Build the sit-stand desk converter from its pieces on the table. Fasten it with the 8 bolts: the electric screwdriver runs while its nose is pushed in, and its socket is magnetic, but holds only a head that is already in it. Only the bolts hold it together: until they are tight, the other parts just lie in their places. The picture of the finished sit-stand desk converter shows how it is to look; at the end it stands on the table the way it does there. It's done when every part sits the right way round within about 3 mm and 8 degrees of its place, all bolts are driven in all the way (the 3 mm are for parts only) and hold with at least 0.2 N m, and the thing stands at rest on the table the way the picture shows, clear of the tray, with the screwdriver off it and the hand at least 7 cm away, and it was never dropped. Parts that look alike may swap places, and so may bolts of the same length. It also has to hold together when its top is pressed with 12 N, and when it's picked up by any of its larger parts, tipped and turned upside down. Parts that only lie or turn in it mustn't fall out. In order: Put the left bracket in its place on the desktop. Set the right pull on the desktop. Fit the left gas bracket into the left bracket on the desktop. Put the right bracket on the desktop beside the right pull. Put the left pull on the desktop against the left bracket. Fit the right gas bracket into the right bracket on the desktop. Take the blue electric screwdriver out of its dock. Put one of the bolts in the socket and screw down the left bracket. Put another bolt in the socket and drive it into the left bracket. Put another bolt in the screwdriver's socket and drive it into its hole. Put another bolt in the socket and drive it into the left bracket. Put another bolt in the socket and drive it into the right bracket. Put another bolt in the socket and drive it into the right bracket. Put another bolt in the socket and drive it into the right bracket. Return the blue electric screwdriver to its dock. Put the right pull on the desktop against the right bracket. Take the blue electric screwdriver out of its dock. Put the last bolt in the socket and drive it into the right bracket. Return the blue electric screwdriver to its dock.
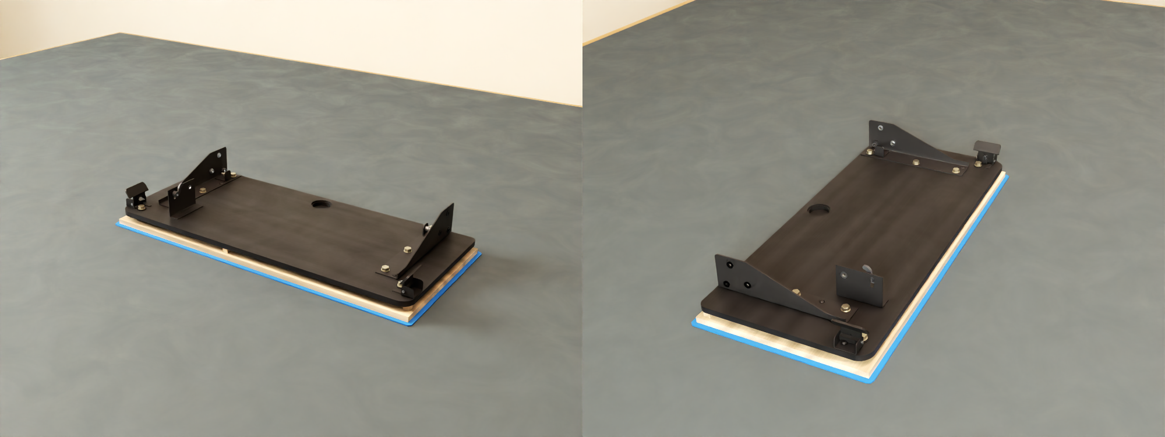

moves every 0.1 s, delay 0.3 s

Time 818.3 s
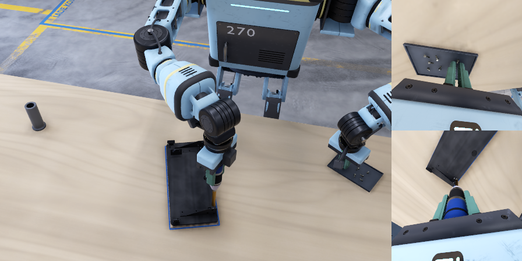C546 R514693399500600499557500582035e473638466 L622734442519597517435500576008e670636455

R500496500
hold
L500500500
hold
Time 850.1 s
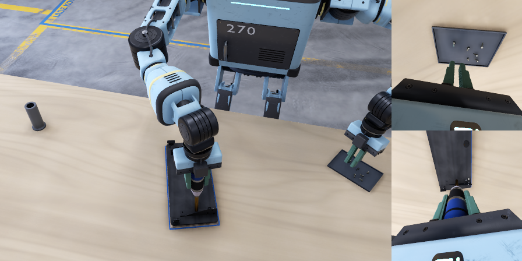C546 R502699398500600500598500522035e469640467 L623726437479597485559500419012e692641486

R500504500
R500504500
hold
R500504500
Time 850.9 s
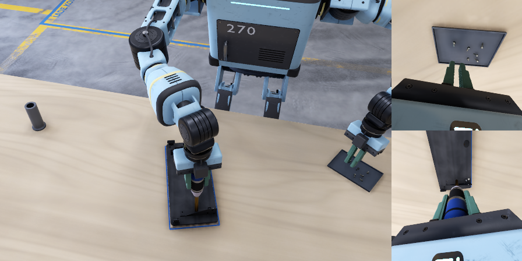C546 R502699398500600500598500522035e469640467 L623726437479597485559500419012e692641486

hold
hold
R500505500
hold
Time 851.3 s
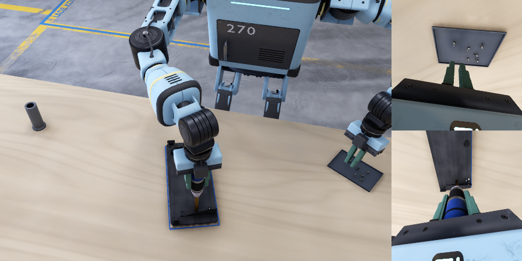C546 R502699398500600500598500522035e469640467 L623726437479597485559500419012e692641486

R500504500
hold
R500504500
hold
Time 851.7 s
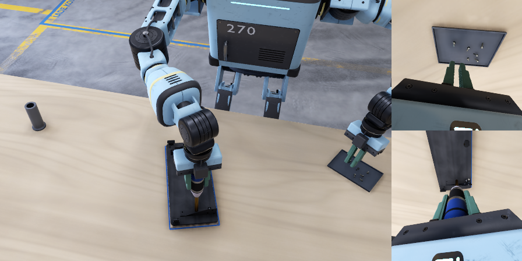C546 R502700398500600500598500522035e469641467 L623726437479597485559500419012e692641486

R500505500
hold
hold
hold
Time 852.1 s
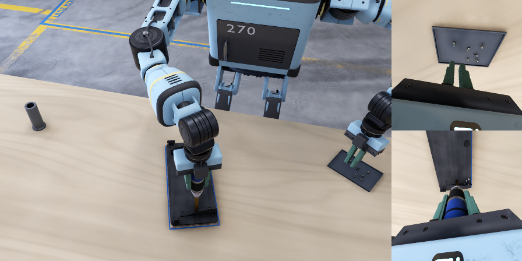C546 R502700398500600500598500522035e469641467 L623726437479597485559500419012e692641486

hold
hold
hold
hold
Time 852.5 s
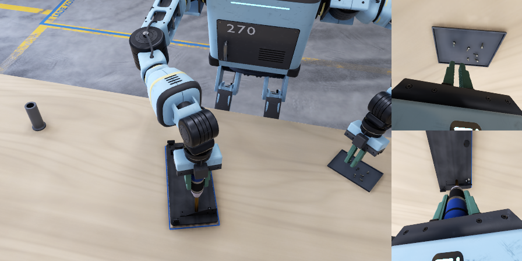C546 R502700398500600500598500522035e469641467 L623726437479597485559500419012e692641486

hold
hold
hold
R500504500
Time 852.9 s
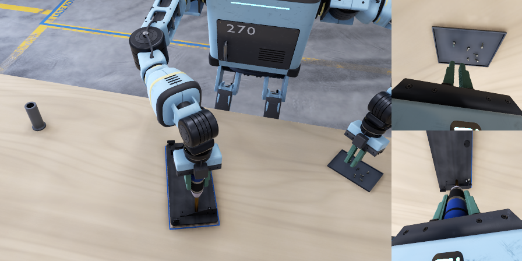C546 R502700398500600500597500523035e469641467 L623726437479597485559500419012e692641486

R500505500
hold
hold
hold
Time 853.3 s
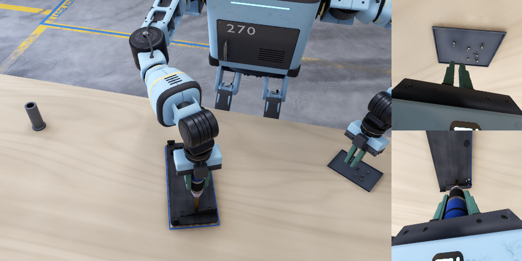C546 R502700398500600500598500522035e469641467 L623726437479597485559500419012e692641486

hold
hold
hold
R500505500
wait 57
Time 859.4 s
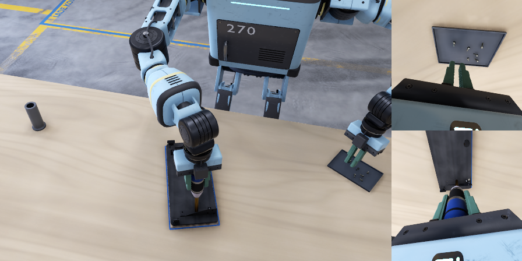C546 R502700398500600500598500522035e469641467 L623726437479597485559500419012e692641486

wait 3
L504500499500501500500
R500504500 L510500499500503500500
R500503500 L514500498500504500500
R500502500 L515500498500505500500
R500500500 L511500499
R500499500
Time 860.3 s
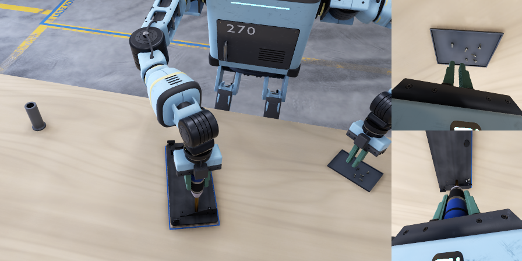C546 R502700398500600500598500522035e469641467 L625726437479597485557500418012e692640487

R500497501
R500493501
R500487501 L500500500500501500500
R501482501
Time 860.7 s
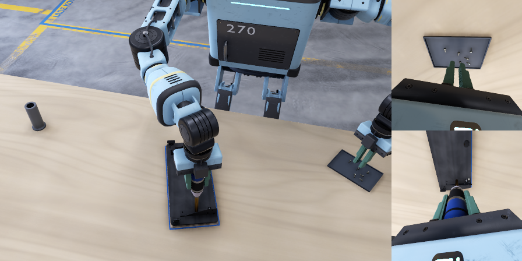C546 R502699398500600500598500522035e469640467 L630726437478597486553500415012e693638490

R501483500
R500484499
R499487499
R500491500
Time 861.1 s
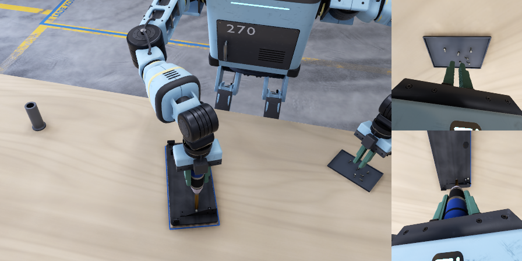C546 R502695398500600500598500522035e468638467 L630726437478597486553500415012e693638490

R500495501
hold
R500499500
hold
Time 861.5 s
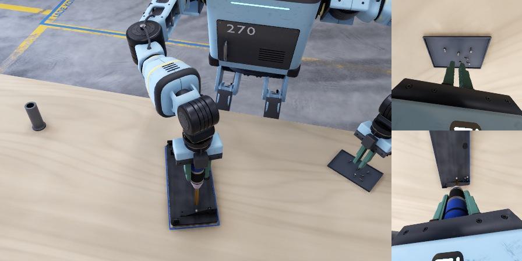C546 R502690398500600500598500522035e468635467 L630726437478597486553500415012e693638489

hold
hold
R500499500
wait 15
L500501500500500500497
L500502500500500500506
L500504500
L500507500
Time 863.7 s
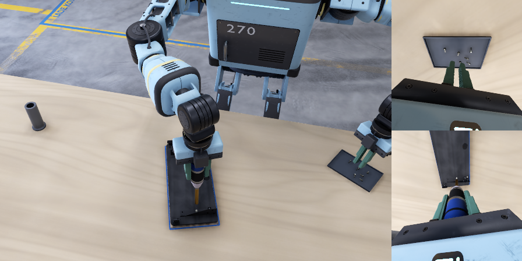C546 R502689398500600501598500522035e468635467 L630726437478597486553500415012e693638489

L500509501500501499500
L500510500
L500511500500501500500
L501509500
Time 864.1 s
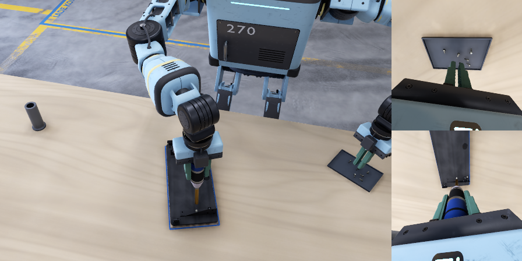C546 R502689398500600500598500522035e468635467 L630728437478597486553500415008e693639489

L501507500
L500504500
L500502501
hold
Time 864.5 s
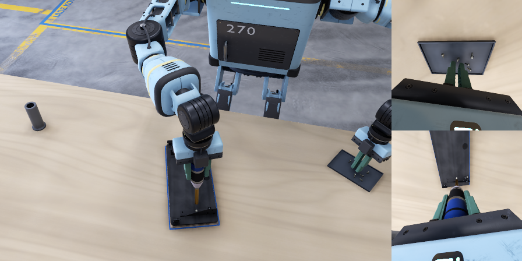C546 R502689398500600501598500522035e468635467 L630732437478597487551500414008e692641488

hold
L500500500
hold
hold
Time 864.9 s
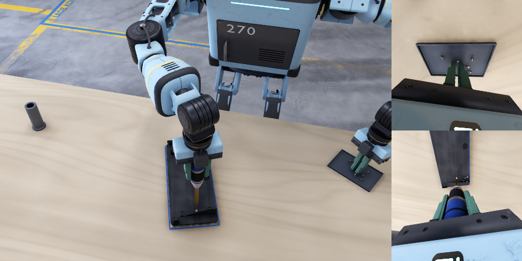C546 R502689398500600501598500522035e468635467 L630734437478597487551500414008e692642487

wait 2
L500501500
hold
L500501500
L500501500
hold
L500501500
L500502500
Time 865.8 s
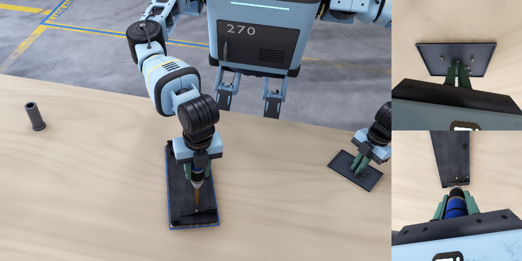C546 R502689398500600501598500522035e468635467 L630734437478597487551500414008e692642487

L500500500
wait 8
L500501500500500500497
hold
L500501500500500500497
hold
hold
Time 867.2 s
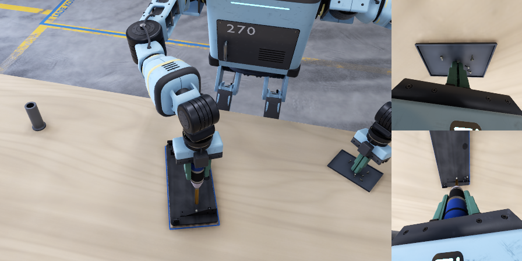C546 R502689398500600500598500522035e468635467 L630734437478597487551500414002e692642487

L500501500500500500504
hold
hold
hold
hold
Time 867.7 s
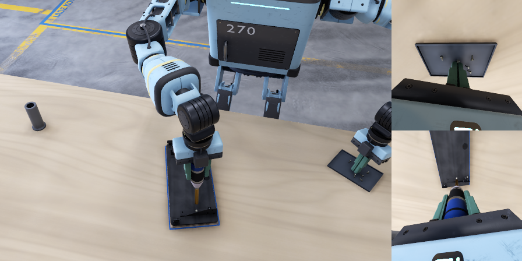C546 R502689398500600500598500522035e468635467 L630734437478597487551500414002e692642487

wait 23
R502498502 L500500500
R505497505 L501498500
R511494509 L499494500500501500500
R518493513 L497489500499504500500
R525492518 L493484500496507500500
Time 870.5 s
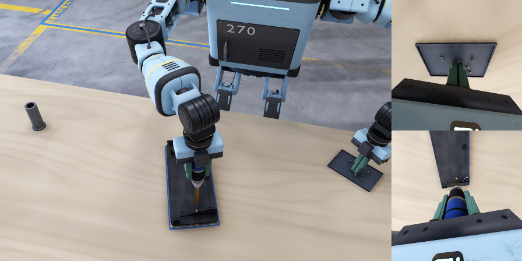C546 R502689398500600501598500522035e468635467 L630734437478597487551500414002e692642487

R532492522 L487480499494512501500
R536491525 L480479498492517500500
R537491527 L475480497489522500500
R537491526 L471483496486525500500
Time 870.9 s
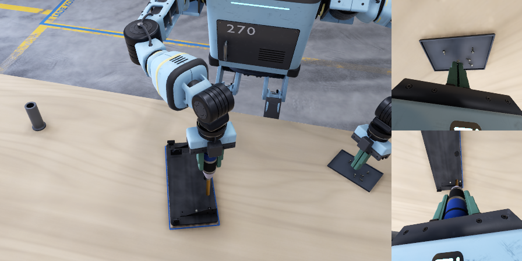C546 R511686405500600500598500522035e466635468 L628729436477596485544496410002e692640488

R536491526 L468488497485526499500
R534493525 L467492497484527498500
R529495521 L468496496484527498500
R523498517 L468499496483526497500
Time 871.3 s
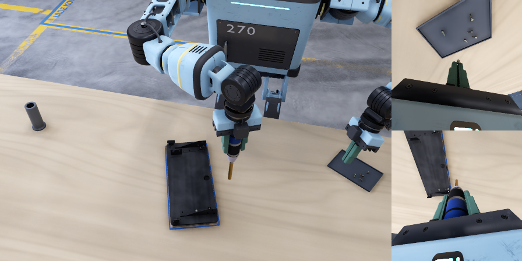C546 R530682418500600500598500522035e470634466 L614720435470592476506476403002e692641486

R516501514 L468500496482526496500
R510504510 L468500496482526495500
R505503506 L469499495481525494500
R503502503 L469499495481524494500e487515485
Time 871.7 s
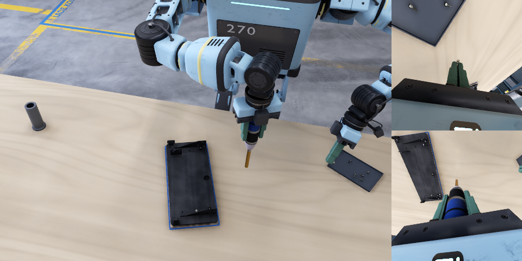C546 R540682425500600500598500522035e474634465 L602719433463587467471456415002e689646482

L468500496481523494500
L468500496480523493500
L469499496479522492500
L468498496479522491500
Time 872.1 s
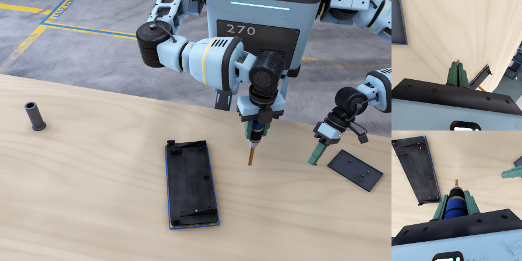C546 R542683427500600500598500522035e475635465 L586719431455579458436439453002e682656474

L468497496478521491500
L468498496478520490500
L468499496478520490500
L468501497477519489500
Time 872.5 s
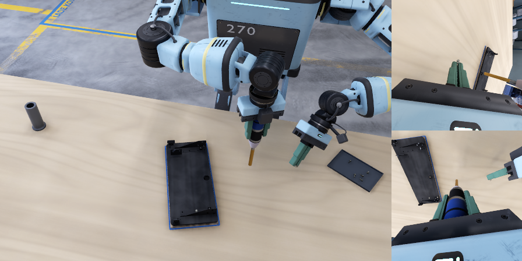C546 R542683427500600500598500522035e475635465 L573718430450571451421439492002e676661470

L468503498477518489500
L469504498477517489500e474511486
L471505497478515488500
L475506497480513489500
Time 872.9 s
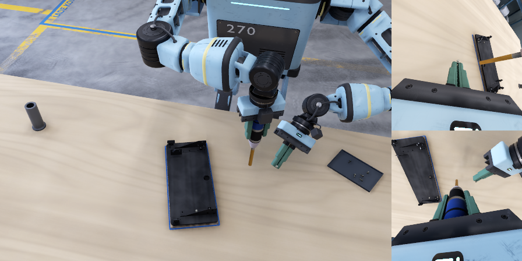C546 R542683427500600500598500522035e475635465 L559718428445561443416458536002e666668464

L479507498483511491500
L484506499488508494500
L490504499492505496500
L495503499495503498500
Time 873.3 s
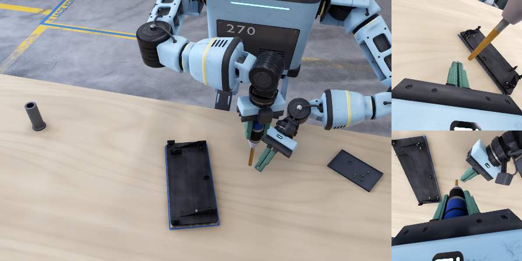C546 R542683427500600500598500522035e475635465 L547721427441551438423488563002e655673458

hold
hold
L500500501
hold
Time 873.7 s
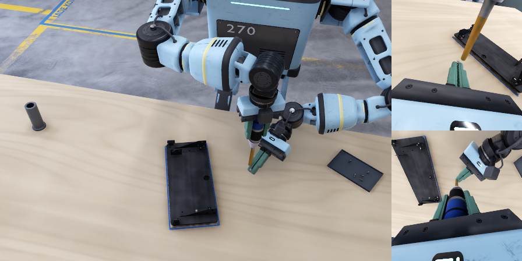C546 R542683427500600500598500522035e475635465 L543723426439547436427500569002e650675457

hold
hold
hold
L500500500500500499500
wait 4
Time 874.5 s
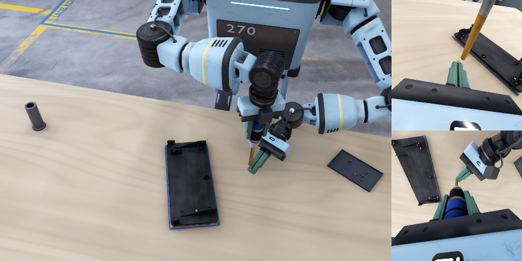C546 R542683427500600500598500522035e475635465 L543723427440548436427500569002e650675457

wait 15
R500500499
R501503497
R501505497
R501505497
R500504498 L500499500
R500504499
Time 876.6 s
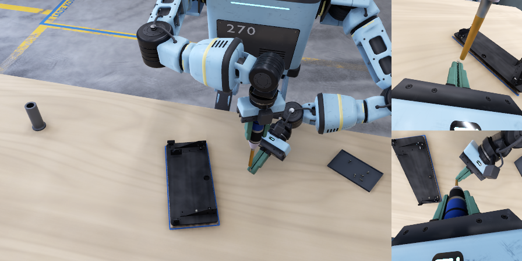C546 R542684427500600501598500522035e475635465 L543723427440548436427500569002e650675457

R500503500
R501501500
hold
hold
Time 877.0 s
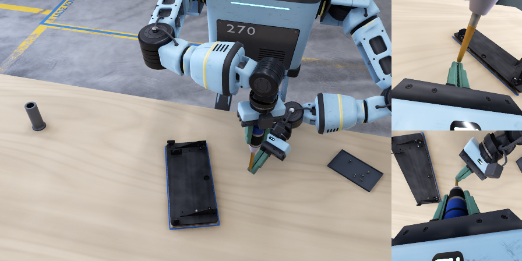C546 R542686426500600501598500522035e476636465 L543723427440548436427500569002e650675457

R500499501
R499498502
R499499501
R498500500
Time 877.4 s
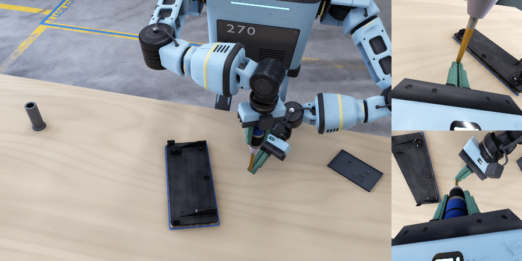C546 R542687426500600500598500522035e476637465 L543723426440548436427500569002e650675457

R499500499
R499500498
R500500499
R501499499
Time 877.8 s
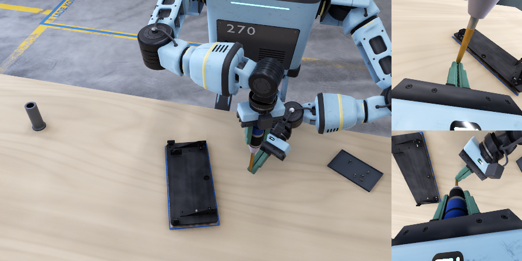C546 R542687426501600500598499522035e475637465 L543723427440548436428500569002e650675457

R502499500
R502499502
R500500502
R499500502
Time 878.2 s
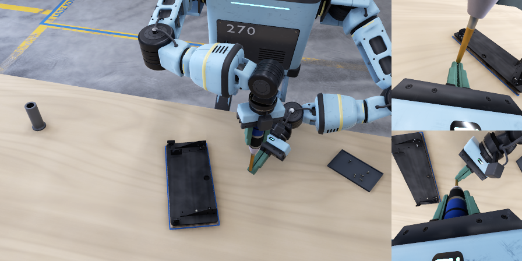C546 R542687425501600501598499522035e476637465 L543723426440548436427500569002e650675456

R498499501
R498499501500500500500
R499500500500496500500
R500500499500488500500
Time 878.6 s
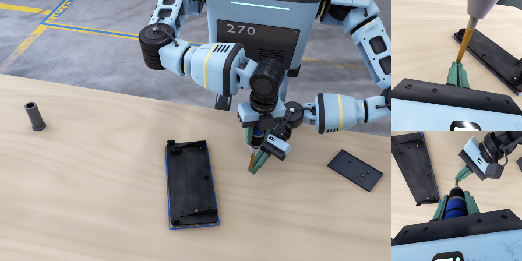C546 R542687426500600500598500522035e476637465 L543723427440548436427500569002e650675457

R500500499500483501500
R501500499500482501500
R501500500500482500500
R500500500500482500500
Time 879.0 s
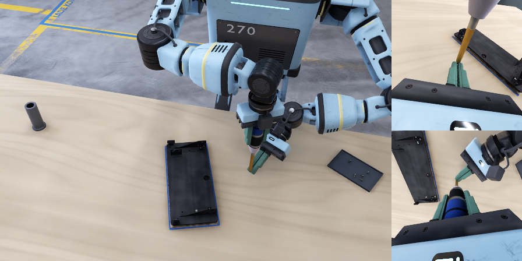C546 R542687426501600500594499533035e475637465 L543723426440548436427500569002e650675457

R500499501500482500500
R500500501500482500500
R500500500500482500500
R499500500500482499500
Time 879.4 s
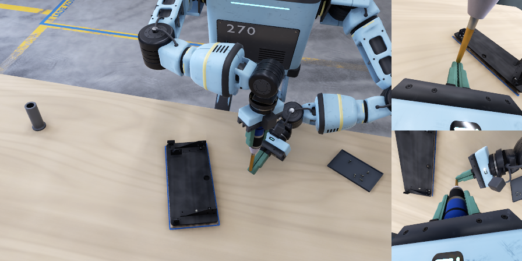C546 R542687426501600500584499555035e476636465 L543723426440548436427500569001e650675457

R499500500500482499500
R500500500500482500500
R501499500500482500500
R500499500500482500500
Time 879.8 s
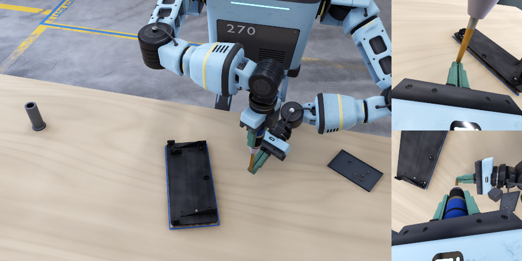C546 R542687426501600500562499578035e475636465 L543723426440548436427500569001e650675457

R500500500500482500500
R500500500500482500500
R500500500500482500500
R500500501500482500500
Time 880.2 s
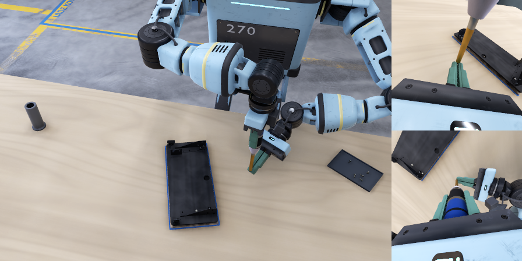C546 R542687426501600501541499591035e475636465 L543723426440548436427500569002e650675457

hold
R500499500500501500500
R500499500500505500500
hold
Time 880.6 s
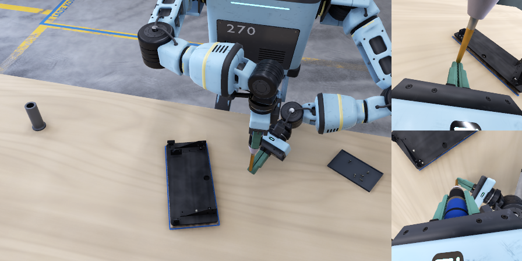C546 R542687426501600501515499599035e476636465 L543723426440548436427500569001e650675457

hold
hold
hold
hold
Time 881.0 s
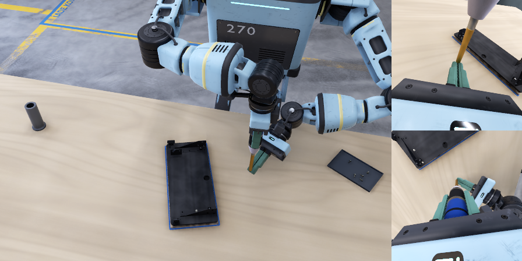C546 R542687426501600501517499599035e475636465 L543723426440548436427500569001e650675457

hold
hold
hold
hold
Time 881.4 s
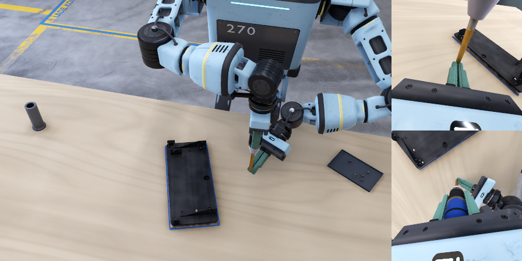C546 R542687426501600501517499599035e475636465 L543723426440548436427500569002e650675457

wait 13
L500500500500500500514
L500500500500500500512
hold
hold
L501500501
R500497500 L503500503
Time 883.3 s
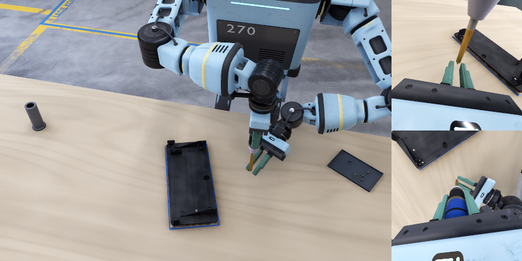C546 R542687426501600501517499599035e475636465 L543723426440548436427500569014e650675457

R500494500 L504500505
R500491500 L505500505
R499491500 L504500504
R500493500
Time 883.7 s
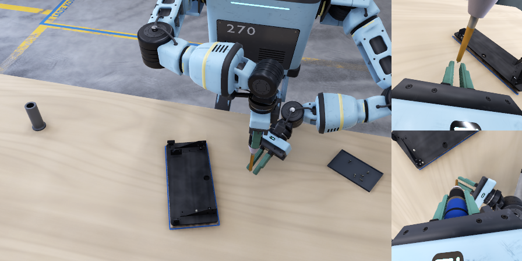C546 R542686426501600501517499599035e475635465 L544723428440548436427500569014e651675457

R500495500
hold
hold
hold
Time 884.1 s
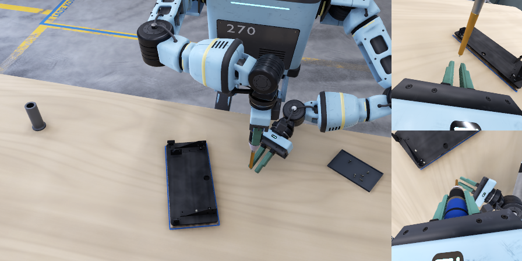C546 R542684426501600501517499599035e475634465 L545722428440548436427500569014e652675458

hold
hold
hold
hold
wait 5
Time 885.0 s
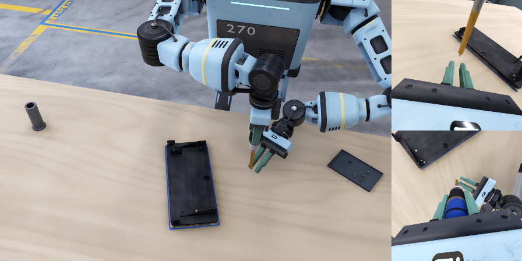C546 R542684426501600501517499599035e475634465 L545723428440548436427500569014e652675458

hold
hold
hold
hold
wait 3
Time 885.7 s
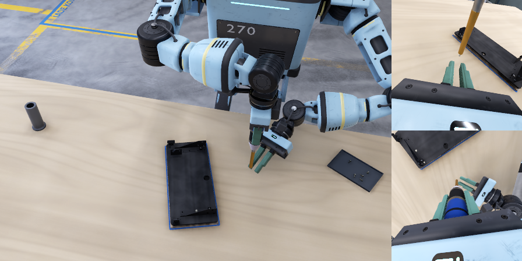C546 R542684426501600501517499599035e475634465 L545723428440548436427500569014e652675458

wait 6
R499499499 L501500500501500501503
R495499498500501500500 L503498501503498502500
R490499495500503500500 L507496502506496503495
R483499490500504500500 L512494502510493506500
R475500486500506500500 L517493503514490508500
